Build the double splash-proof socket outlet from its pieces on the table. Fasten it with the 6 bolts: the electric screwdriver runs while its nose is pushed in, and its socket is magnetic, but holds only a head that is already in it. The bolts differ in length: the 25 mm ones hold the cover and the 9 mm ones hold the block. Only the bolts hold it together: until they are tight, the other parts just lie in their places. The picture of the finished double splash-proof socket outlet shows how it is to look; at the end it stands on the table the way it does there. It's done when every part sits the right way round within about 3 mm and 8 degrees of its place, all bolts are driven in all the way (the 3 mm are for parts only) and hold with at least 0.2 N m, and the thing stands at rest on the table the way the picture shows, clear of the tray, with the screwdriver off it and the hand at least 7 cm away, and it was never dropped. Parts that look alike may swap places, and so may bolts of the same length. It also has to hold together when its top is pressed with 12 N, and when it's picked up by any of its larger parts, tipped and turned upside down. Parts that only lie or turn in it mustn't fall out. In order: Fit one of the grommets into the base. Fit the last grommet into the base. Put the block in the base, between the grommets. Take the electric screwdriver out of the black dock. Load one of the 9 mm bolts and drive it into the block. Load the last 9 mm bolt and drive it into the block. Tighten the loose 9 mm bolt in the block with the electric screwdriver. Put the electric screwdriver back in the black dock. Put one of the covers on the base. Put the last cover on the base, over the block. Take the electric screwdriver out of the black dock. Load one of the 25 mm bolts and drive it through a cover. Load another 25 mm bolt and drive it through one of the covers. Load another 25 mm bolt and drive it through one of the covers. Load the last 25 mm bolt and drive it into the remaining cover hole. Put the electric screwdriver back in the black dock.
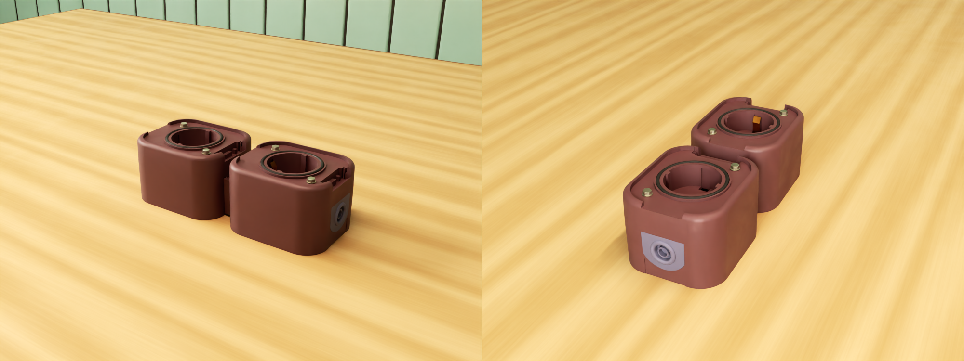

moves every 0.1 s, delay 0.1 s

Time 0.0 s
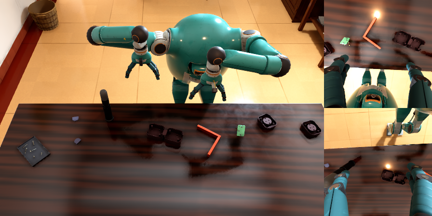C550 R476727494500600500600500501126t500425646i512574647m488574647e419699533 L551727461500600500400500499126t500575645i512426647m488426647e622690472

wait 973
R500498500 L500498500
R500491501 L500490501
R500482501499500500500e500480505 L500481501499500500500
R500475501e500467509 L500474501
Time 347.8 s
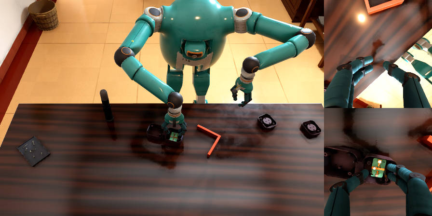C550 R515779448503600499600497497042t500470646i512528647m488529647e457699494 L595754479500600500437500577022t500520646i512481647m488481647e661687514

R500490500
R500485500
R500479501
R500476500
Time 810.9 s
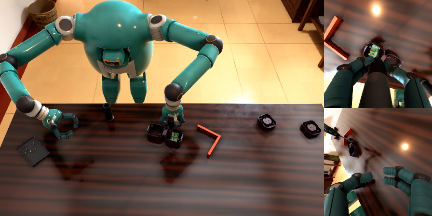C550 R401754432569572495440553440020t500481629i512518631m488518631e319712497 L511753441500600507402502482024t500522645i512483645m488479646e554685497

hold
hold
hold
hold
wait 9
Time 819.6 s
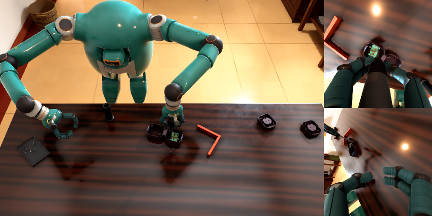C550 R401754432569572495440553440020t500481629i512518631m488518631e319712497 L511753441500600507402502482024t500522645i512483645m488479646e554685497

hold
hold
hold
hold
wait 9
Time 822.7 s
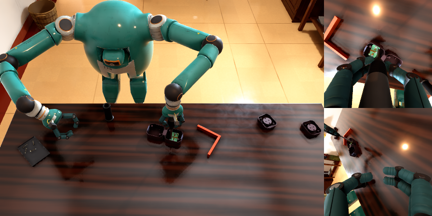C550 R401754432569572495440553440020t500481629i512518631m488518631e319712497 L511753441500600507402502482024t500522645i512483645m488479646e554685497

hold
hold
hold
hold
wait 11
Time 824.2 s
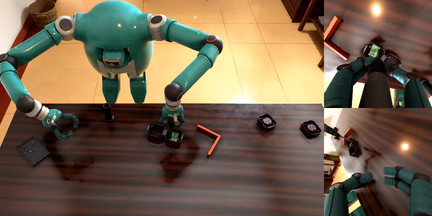C550 R401754432569572495440553440020t500481629i512518631m488518631e319712497 L511753441500600507402502482024t500522645i512483645m488479646e554685497

hold
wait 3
L500501500
L500502501
L500503501
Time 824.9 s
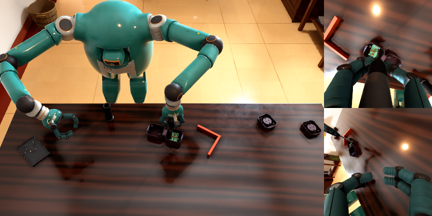C550 R401754432569572495440553440020t500481629i512518631m488518631e319712497 L511754441500600507402502482024t500522645i512483645m488479646e554686497

L500503500
L500503500
L499502500
L498501501
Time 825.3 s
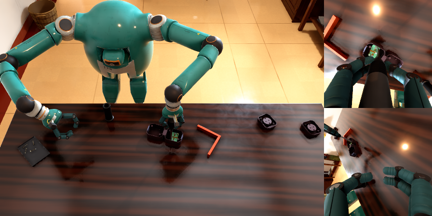C550 R401754432569572495440553440020t500481629i512518631m488518631e319712497 L511755441500600507402502482024t500522645i512483645m488479646e554686497

L498500501e499496500
L499500501
hold
hold
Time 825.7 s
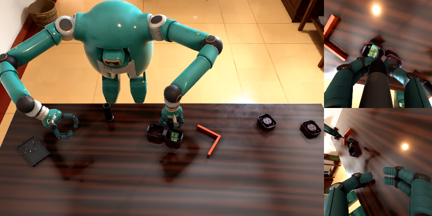C550 R401754432569572495440553440020t500481629i512518631m488518631e319712497 L510756442500600507402502482024t500522645i512483645m488479646e554685497

hold
Li500512496
hold
hold
hold
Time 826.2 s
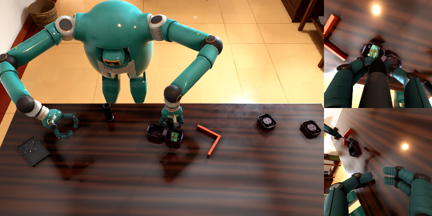C550 R401754432569572495440553440020t500481629i512518631m488518631e319712497 L510756442500600507402502482024t500522645i512483645m488479646e554686497

hold
hold
hold
hold
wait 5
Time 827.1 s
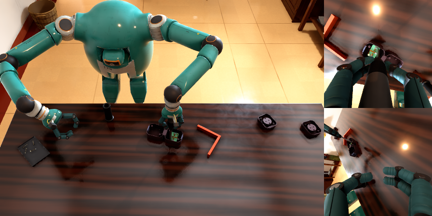C550 R401754432569572495440553440020t500481629i512518631m488518631e319712497 L510756442500600507402502482024t500522645i512483645m488479646e554686497

hold
hold
hold
hold
hold
hold
hold
hold
hold
hold
hold
hold
hold
hold
hold
hold
hold
hold
hold
hold
hold
hold
hold
hold
hold
hold
hold
hold
hold
hold
hold
hold
hold
hold
hold
hold
hold
hold
hold
hold
hold
hold
hold
hold
hold
hold
hold
hold
Li500512495
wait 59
Li500512496
hold
hold
hold
hold
hold
hold
hold
hold
hold
hold
hold
hold
hold
hold
hold
hold
hold
hold
hold
hold
hold
hold
hold
hold
hold
hold
hold
hold
hold
hold
hold
hold
hold
hold
hold
hold
hold
hold
hold
Li500512495
hold
hold
Lm500515495
hold
hold
hold
hold
hold
hold
hold
hold
hold
hold
hold
hold
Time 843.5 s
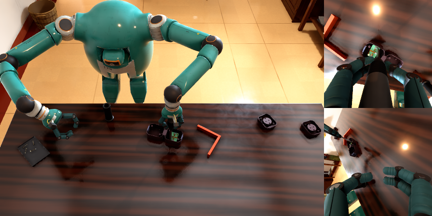C550 R401754432569572495440553440020t500481629i512518631m488518631e319712497 L510756442500600507402502482024t500522645i512483645m488479646e554686497

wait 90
Li500511496
hold
hold
hold
hold
hold
hold
hold
hold
hold
hold
hold
hold
hold
hold
hold
hold
hold
hold
hold
hold
hold
hold
hold
hold
hold
hold
hold
hold
hold
hold
hold
hold
hold
hold
hold
hold
hold
hold
hold
hold
hold
hold
hold
hold
hold
hold
hold
hold
hold
hold
hold
hold
hold
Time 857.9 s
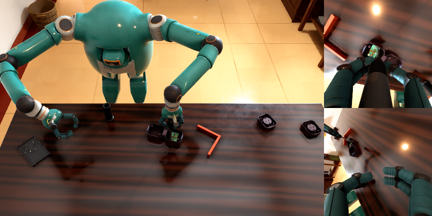C550 R401754432569572495440553440020t500481629i512518631m488518631e319712497 L510756442500600507402502482024t500522645i512483645m488479646e554686497

hold
hold
hold
hold
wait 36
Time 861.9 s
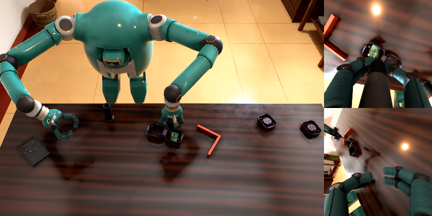C550 R401754432569572495440553440020t500481629i512518631m488518631e319712497 L510756442500600507402502482024t500522645i512483645m488479647e554686497

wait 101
Lt500481493
hold
hold
hold
hold
hold
hold
hold
hold
hold
hold
hold
hold
hold
hold
hold
hold
hold
hold
hold
hold
hold
hold
hold
hold
L500500500t500488496i500507498m500511497
Lt500497499i500502499m500503499
Lt500501500i500499500m500499500
L500499501t500501500i500499500m500499500
L500499501499500500500
L501499500498500500500
L501500500497500500500
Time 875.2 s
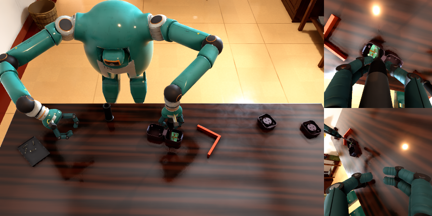C550 R401754432569572495440553440020t500481629i512518631m488518631e319712497 L510756442500600506402501482028t500524646i512481646m488477647e554685497

L501500500496500501500
L501500500497500501500
L501500500498500500500
L500499500498500500500t500498499m500501499
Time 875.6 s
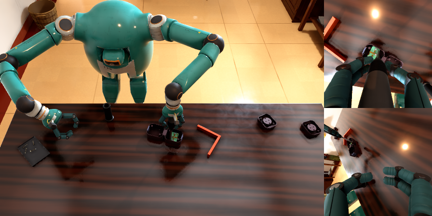C550 R401754432569572495440553440020t500481629i512518631m488518631e319712497 L511756442500600501402500482028t500524646i512481646m488477647e556685499

L500499500
Li500501499
Li500499500
Lt500492497i500504499m500506498
Lt500485495i500510498m500512497
Lt500481493i500514496m500515495
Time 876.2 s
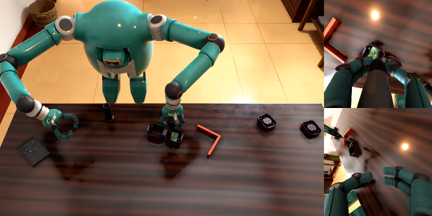C550 R401754432569572495440553440020t500481629i512518631m488518631e319712497 L511756442500600500402500482027t500523645i512481646m488477646e556685500

hold
Li500513495m500516495
hold
hold
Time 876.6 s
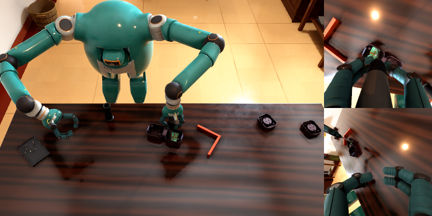C550 R401754432569572495440553440020t500481629i512518631m488518631e319712497 L511756442500600500402500482024t500521645i512483646m488478646e556685500

L500499500
hold
hold
hold
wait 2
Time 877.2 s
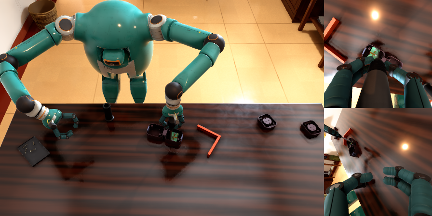C550 R401754432569572495440553440020t500481629i512518631m488518631e319712497 L511756442500600500402500482024t500521645i512483646m488478646e556685500

hold
hold
hold
hold
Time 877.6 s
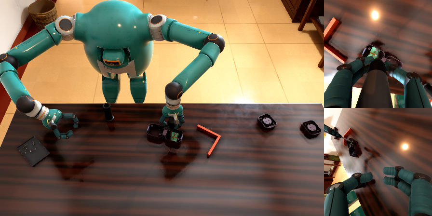C550 R401754432569572495440553440020t500481629i512518631m488518631e319712497 L511756442500600500402500482024t500521645i512483646m488478646e556685500

hold
hold
Li500513495
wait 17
Lt500483494
hold
Li500514495
hold
hold
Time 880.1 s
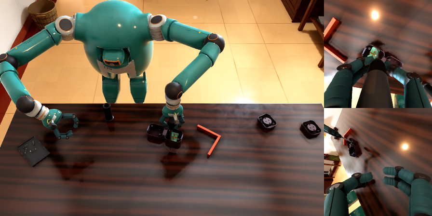C550 R401754432569572495440553440020t500481629i512518631m488518631e319712497 L511756442500600500402500482024t500521645i512483646m488478646e556685500

Li500513495
hold
hold
hold
hold
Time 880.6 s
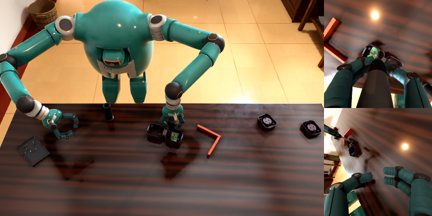C550 R401754432569572495440553440020t500481629i512518631m488518631e319712497 L511756442500600500402500482024t500521645i512483646m488478646e556685500

hold
hold
hold
hold
hold
hold
hold
hold
hold
hold
hold
hold
hold
hold
hold
hold
hold
hold
hold
hold
hold
hold
hold
hold
hold
hold
Li500514495
hold
hold
hold
hold
hold
hold
hold
hold
hold
hold
hold
hold
hold
hold
hold
Li500514494m500515495
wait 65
Lm500514496
hold
Lt500483494
hold
hold
hold
hold
hold
hold
hold
hold
hold
hold
hold
hold
hold
hold
hold
hold
hold
hold
hold
hold
hold
hold
hold
hold
hold
hold
Lm500515495
hold
hold
hold
hold
hold
hold
hold
hold
hold
hold
hold
hold
hold
hold
hold
hold
hold
hold
hold
hold
hold
hold
hold
hold
hold
hold
hold
L499500500
L499500499501500499500
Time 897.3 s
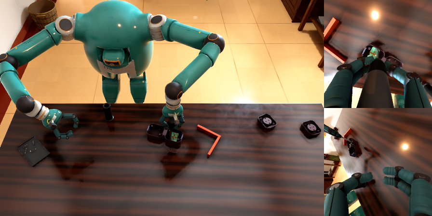C550 R401754432569572495440553440020t500481629i512518631m488518631e319712497 L511756442500600500402500482024t500522645i512483645m488478646e556685500

L498500499501500498500
L498501499501500498500i500514494
hold
hold
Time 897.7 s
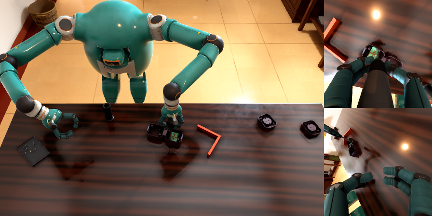C550 R401754432569572495440553440020t500481629i512518631m488518631e319712497 L510756441502600501402502482024t500522645i512483645m488478646e555685498

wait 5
Lt500487496i500511496m500511497
L500502500t500496499i500504499m500504499
Lt500501500i500499500m500499500
L500503501502500500500t500501500i500499500
L500504502503500500500i500499500m500499500
hold
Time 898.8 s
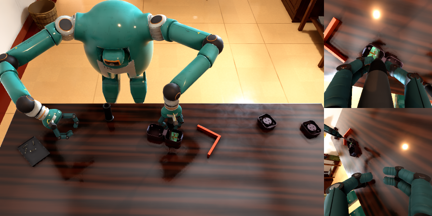C550 R401754432569572495440553440020t500481629i512518631m488518631e319712497 L510757442502600502402502482027t500524645i512482646m488477646e555685498

L500502501501500500500
Lt500501500i500498501m500504500
hold
Lt500499500m500499500
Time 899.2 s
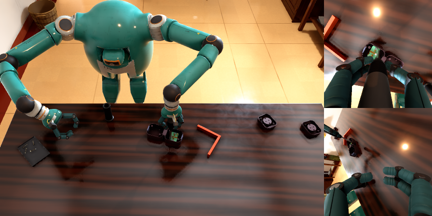C550 R401754432569572495440553440020t500481629i512518631m488518631e319712497 L510757442502600504402502482028t500524645i512481646m488477646e554686498

Lt500492498i500505499m500504499
Lt500484495i500510497m500509497
Lt500480493i500514495m500515495
hold
